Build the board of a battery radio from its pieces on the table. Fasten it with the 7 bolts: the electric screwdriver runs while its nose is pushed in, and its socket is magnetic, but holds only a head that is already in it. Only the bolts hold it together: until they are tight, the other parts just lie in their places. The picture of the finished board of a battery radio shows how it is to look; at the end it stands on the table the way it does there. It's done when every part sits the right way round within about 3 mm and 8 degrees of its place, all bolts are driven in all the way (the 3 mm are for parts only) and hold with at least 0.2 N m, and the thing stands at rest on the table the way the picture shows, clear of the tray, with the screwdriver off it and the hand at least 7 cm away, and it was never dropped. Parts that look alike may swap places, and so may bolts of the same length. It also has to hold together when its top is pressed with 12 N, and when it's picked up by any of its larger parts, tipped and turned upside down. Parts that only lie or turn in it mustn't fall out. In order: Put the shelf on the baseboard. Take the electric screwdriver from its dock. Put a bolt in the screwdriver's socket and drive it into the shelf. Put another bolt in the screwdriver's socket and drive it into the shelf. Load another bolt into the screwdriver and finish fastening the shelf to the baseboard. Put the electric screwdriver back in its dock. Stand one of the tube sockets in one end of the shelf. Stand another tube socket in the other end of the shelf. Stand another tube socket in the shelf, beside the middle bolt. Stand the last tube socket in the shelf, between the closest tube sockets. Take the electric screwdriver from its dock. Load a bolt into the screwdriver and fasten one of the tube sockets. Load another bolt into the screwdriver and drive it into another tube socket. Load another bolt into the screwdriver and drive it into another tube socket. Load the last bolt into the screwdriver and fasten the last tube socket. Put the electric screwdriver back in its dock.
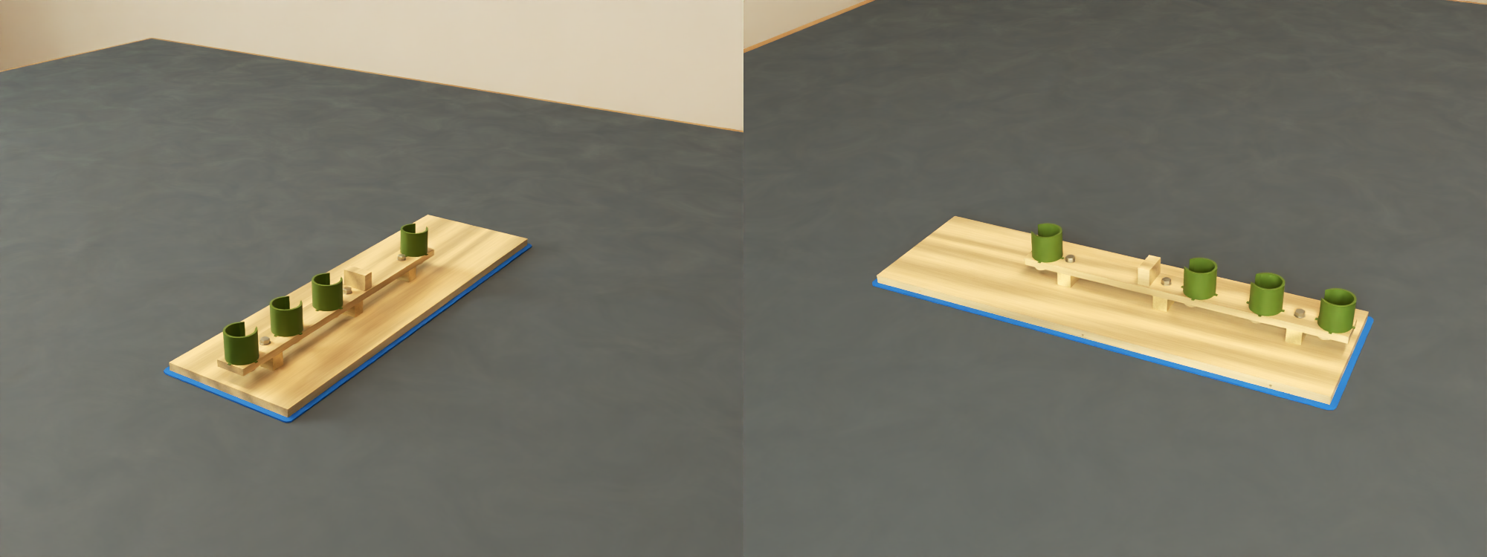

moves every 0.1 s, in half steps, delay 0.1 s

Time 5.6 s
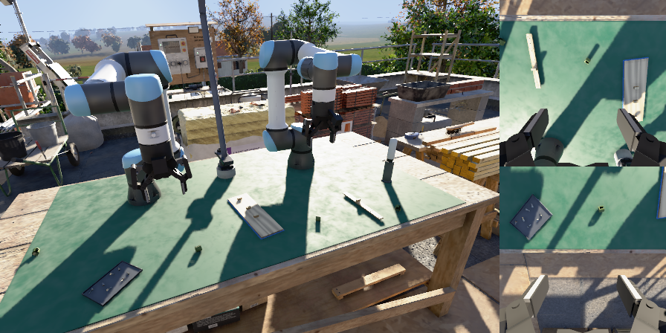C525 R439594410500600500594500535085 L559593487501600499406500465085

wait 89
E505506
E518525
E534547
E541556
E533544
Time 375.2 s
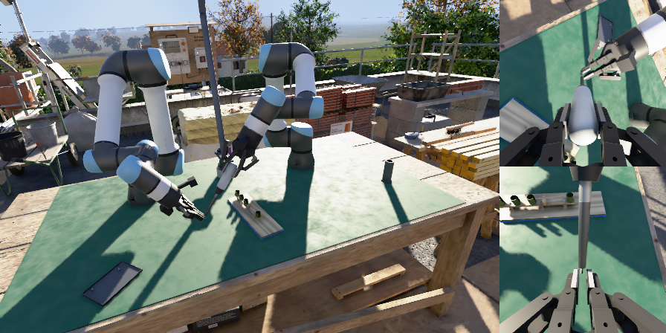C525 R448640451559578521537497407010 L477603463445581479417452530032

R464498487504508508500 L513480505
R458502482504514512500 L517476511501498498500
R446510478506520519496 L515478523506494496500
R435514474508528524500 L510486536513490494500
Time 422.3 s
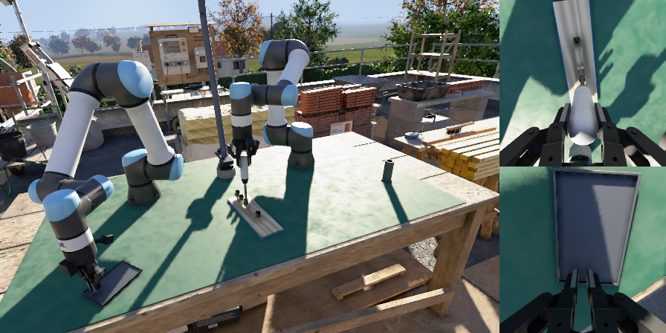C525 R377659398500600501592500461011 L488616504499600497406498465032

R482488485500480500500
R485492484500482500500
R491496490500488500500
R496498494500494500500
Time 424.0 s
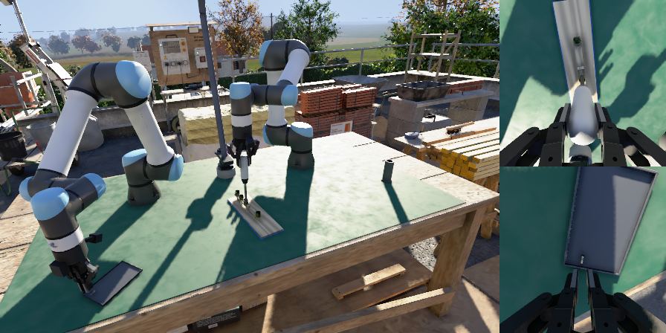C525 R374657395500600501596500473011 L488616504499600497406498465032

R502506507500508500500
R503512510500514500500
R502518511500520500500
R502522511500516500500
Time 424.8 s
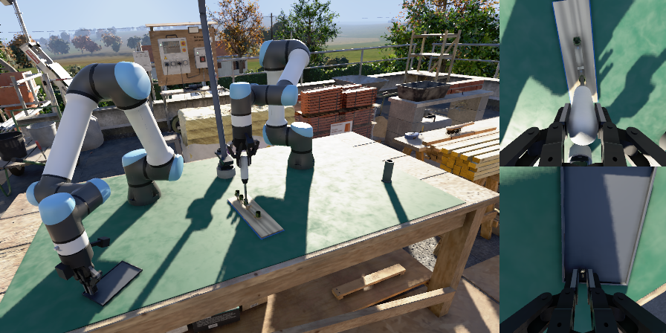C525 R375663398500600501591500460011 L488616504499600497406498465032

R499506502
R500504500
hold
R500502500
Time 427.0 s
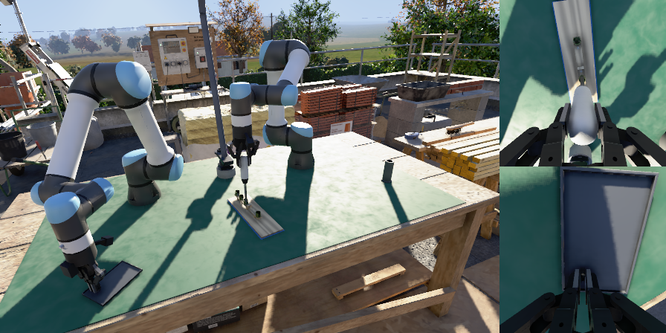C525 R376664401500600501592500460019 L488616504499600497406498465032

hold
hold
hold
R500498500
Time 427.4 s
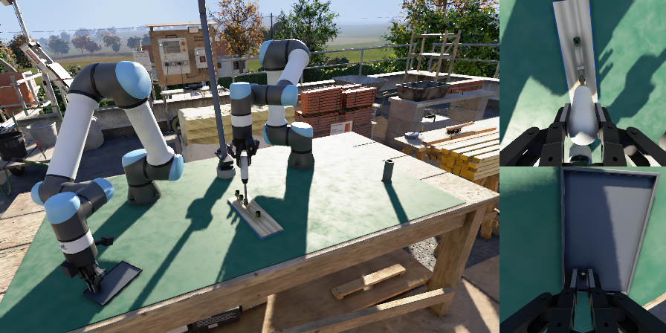C525 R376664401500600500592500460011 L488616504499600497406498465032

R500492500
R501484498
R500480496
R496482492
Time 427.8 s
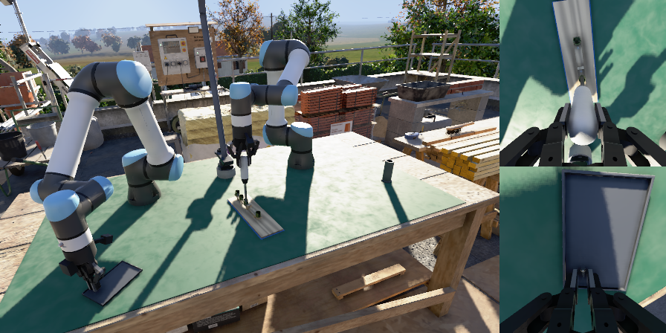C525 R376662400500600500592500460011 L488616504499600497406498465032

R494486487
R495490485
R495494490
hold
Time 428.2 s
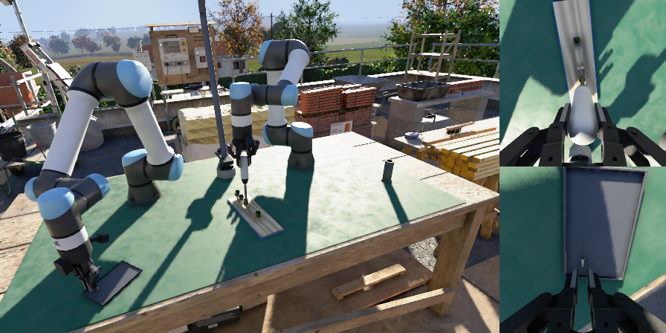C525 R375659398500600501592500460011 L488616504499600497406498465032

R499498497
hold
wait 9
R500502500
R501506503
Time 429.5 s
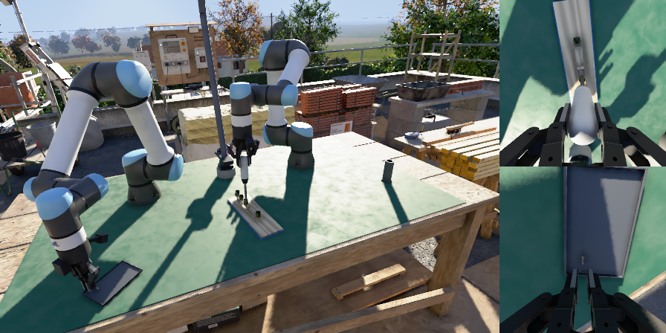C525 R374659398500600500592500460011 L488616504499600497406498465032

R502512505500498500500
R502518505
R503520503500498500500
R501518503
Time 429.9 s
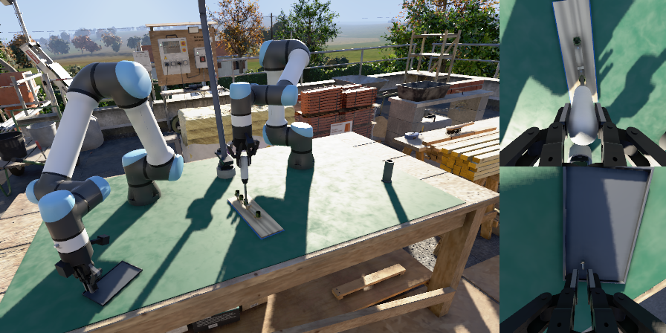C525 R375662398500600501592500461011 L488616504499600497406498465032

R500512500
R500508500
R500504500
R500504500
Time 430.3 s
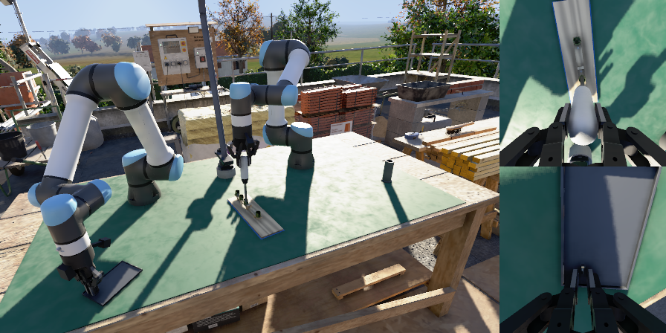C525 R375664398500600501592500461011 L488616504499600497406498465032

hold
hold
R500502500500500500489
hold
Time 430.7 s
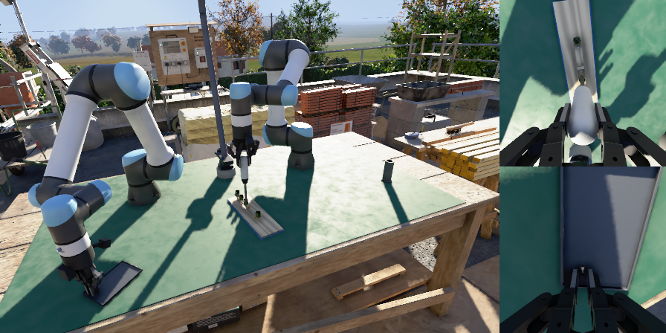C525 R375664398500600500592500461011 L488616504499600497406498465032

hold
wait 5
R500498500
R500494500
R500486500
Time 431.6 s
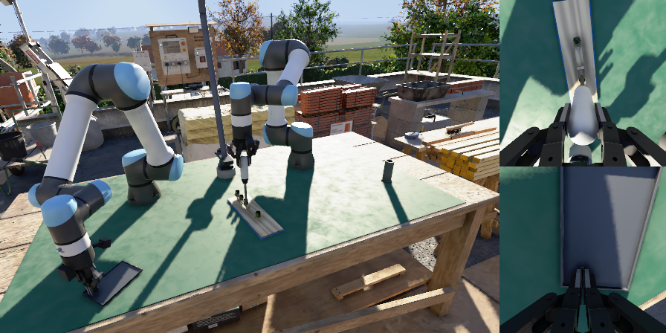C525 R375664399500600501592500461002 L488616504499600497406498465032

R500474500
R500466500
R500462500
R500468500
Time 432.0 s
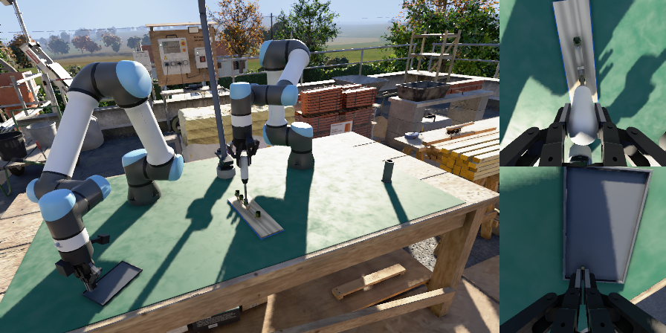C525 R375659398500600500592500461002 L488616504499600497406498465032

R501476498
R501488498
R500494500
hold
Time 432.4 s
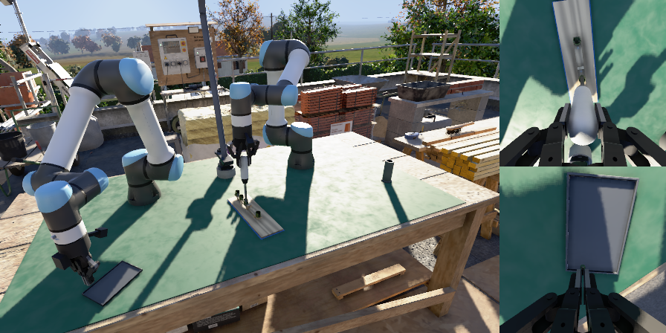C525 R375654398500600500592500461002 L488616504499600497406498465032

R500500500
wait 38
R501500503 L500500500
R506500507498502499500 L500504500
R515500516499504497500 L502506501
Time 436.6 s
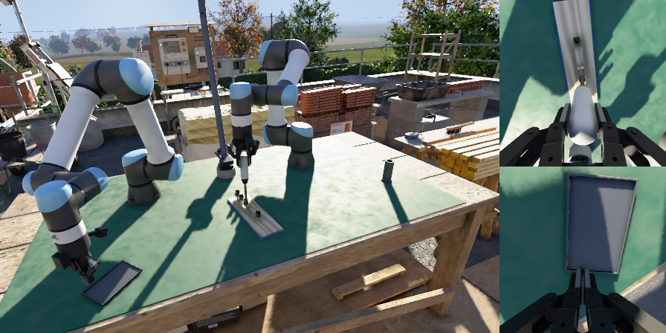C525 R375654399500600501592500461002 L488616504499600497406498465032

R527500529498506495500 L502506501
R540498543495510492500 L500506500
R554498556494514487500 L500508500
R561498566495516485500 L500510500
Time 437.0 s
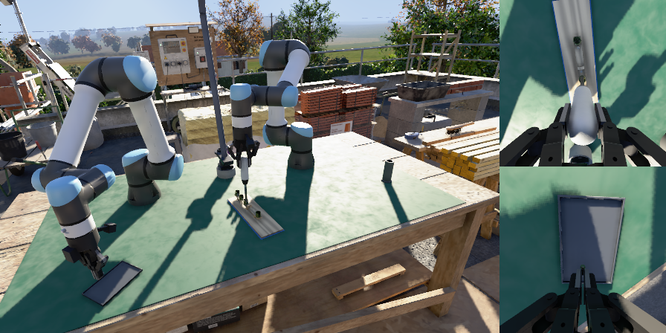C525 R381654405504600498590496456002 L488617504499600497406498465032

R567498572497516484500 L500510500
R570498575498516482500
R568498575500516483500
R569498573501514481500
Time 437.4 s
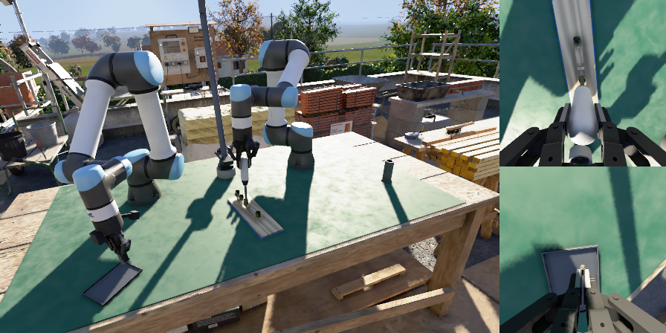C525 R397653422515599493582483445002 L488618504499600498406498465032

R569498573503514482500 L500508500
R568496575503516480500
R569496573505514481500 L500508500
R569496573507514481500 L499508502
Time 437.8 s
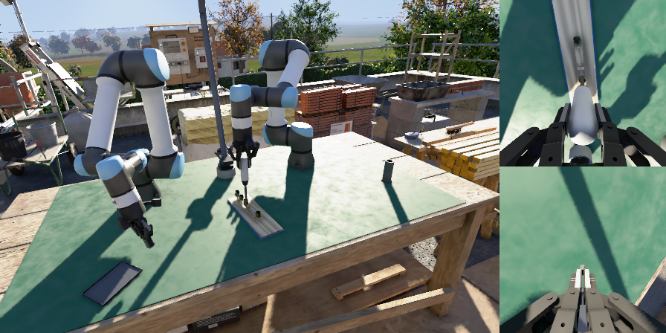C525 R412653438527596492572474436002 L488618504499600498406498465032

R569498573507514481500
R567500572508512479500 L499508502500500500500
R567500572510512480500 L502508501
R568498575511512481500
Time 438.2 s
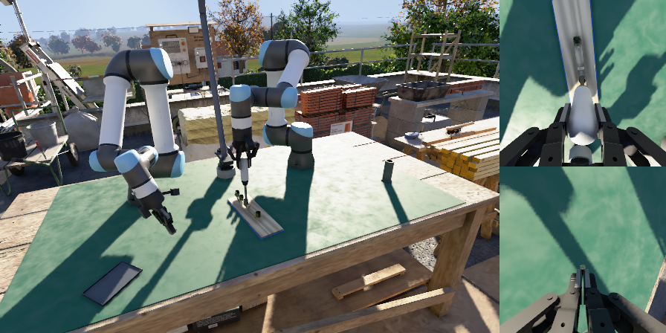C525 R425653452538592493562469428002 L488618504499600498406499465032

R568498575513510482500
R569498573515510482500 L500508500
R569496573515510482500
R568496575518508481500 L499508502
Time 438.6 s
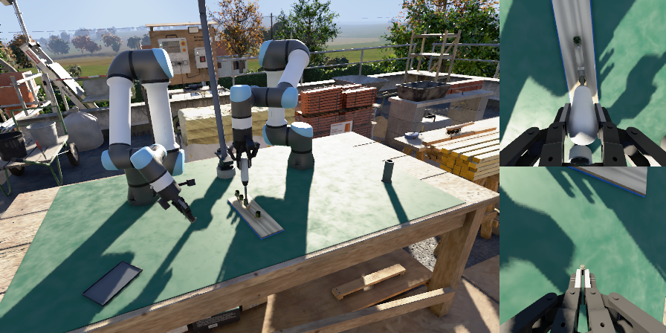C525 R439652468548587497552469420002 L488618504499600498406498465032

R568496575518508481500
R570498575520508482500
R570498575521506484500 L502508501
R569500573521506484500
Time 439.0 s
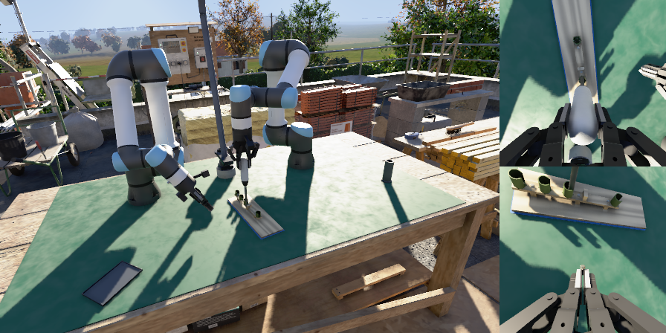C525 R454652484559581504542474413002 L488618504499600498406498465032

R565502571521506484500
R563506566520504486500 L499508502
R556518555517502489500
R546530543514502492500
